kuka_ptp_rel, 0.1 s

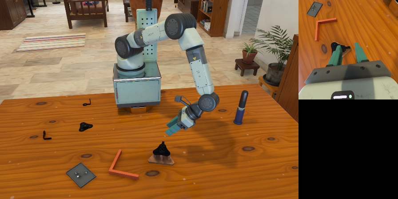R joints -40 57 -8 91 -22 68 -26, 395 124 128, -18 -66 -73, -96 27 0, 40. Camera 1198 -44 817, -83 8 -55, 10 99 -1

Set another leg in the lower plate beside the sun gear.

PTP_REL {A1 1.37, A2 -3.24, A3 -0.20, A4 3.44, A5 -0.63, A6 -1.46, A7 -1.48}
